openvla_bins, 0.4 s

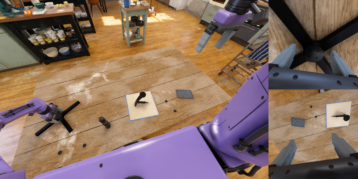R 329 -188 393, 0 56 83, -96 22 -15, 94. L -624 218 736, 1 56 83, -10 -82 56, 89. Base. Camera 756, 0 -56 -83

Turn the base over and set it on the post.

128 128 128 128 128 128 255 127 129 130 128 127 129 241 128 128 128
